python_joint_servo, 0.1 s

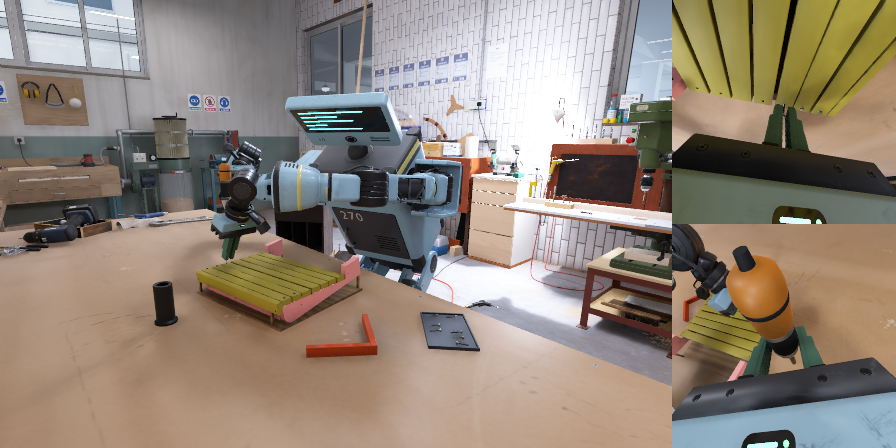R joints 99 67 -36 136 -111 74 38, 516 -243 985, 75 35 -56, 42 -91 0, 35. L joints 131 -3 -92 50 -69 73 137, 628 -103 852, 0 -40 -92, 100 -5 3, 6. Torso joints 262. Base. Camera 1240 719 1153, -78 -59 -22, -60 80 0
right.servo_j([1.728, 1.173, -0.627, 2.370, -1.938, 1.285, 0.670])
right.gripper.move(0.035)
left.servo_j([2.294, -0.048, -1.608, 0.871, -1.210, 1.274, 2.393])
left.gripper.move(0.006)
torso.move(0.262)
base.move(0.000, 0.000, 0.000)

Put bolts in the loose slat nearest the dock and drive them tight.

right.servo_j([1.729, 1.173, -0.625, 2.371, -1.937, 1.285, 0.671])
right.gripper.move(0.000)
left.servo_j([2.294, -0.054, -1.607, 0.860, -1.208, 1.277, 2.389])
left.gripper.move(0.000)
